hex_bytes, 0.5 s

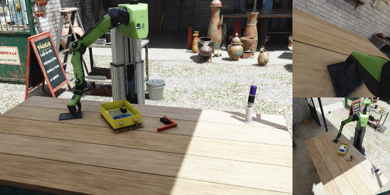R -486 828 1814, 12 99 -12, -58 -2 -82, 0, tips 18 41 105, 19 54 106, 6 45 63, -10 43 56. Base. Camera 1590, -1 37 93, 100 3 0

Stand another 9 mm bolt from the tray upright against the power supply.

80D8057C2800800800FF180A7F2809800800800800800800800800800800800800
